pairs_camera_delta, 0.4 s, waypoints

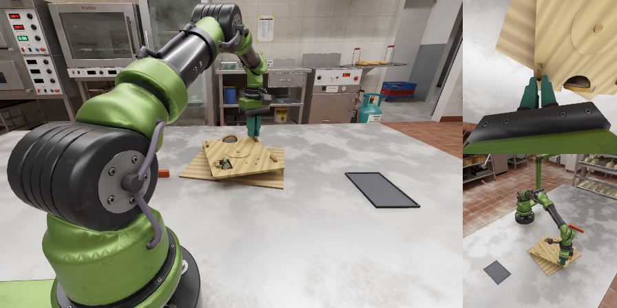R 78 -75 756, 1 90 43, -88 21 -42, 11. Camera 314, -1 -90 -43

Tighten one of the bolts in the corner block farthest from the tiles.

position x=-3 y=+1 z=-3 rotation rx=-0.9 ry=-33.0 rz=-15.8
